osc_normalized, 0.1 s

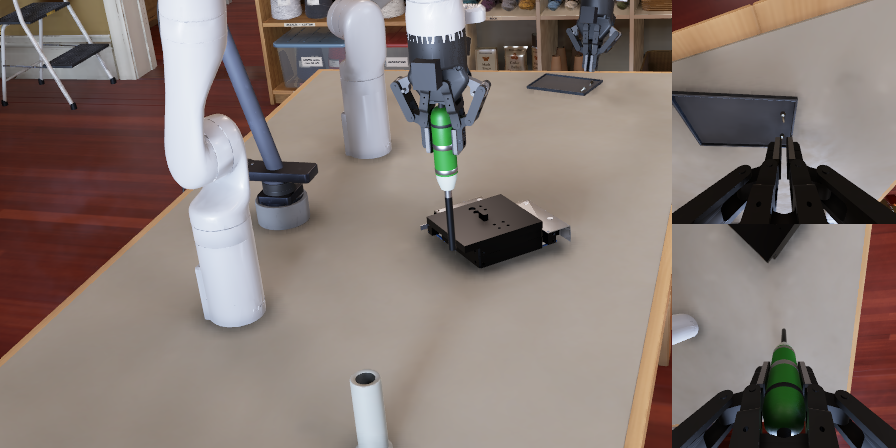R 430 -340 326, 0 0 -100, 100 -8 0, 31. L 462 744 62, -8 -33 -94, 97 -24 1, 5. Camera 810 -1582 851, -36 82 -44, 93 35 -12

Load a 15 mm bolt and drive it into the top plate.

[0.000, 0.000, 0.000, 0.000, 0.000, 0.000, 0.99, -0.001, 0.004, -0.032, -0.003, 0.002, 0.001, 0.82]
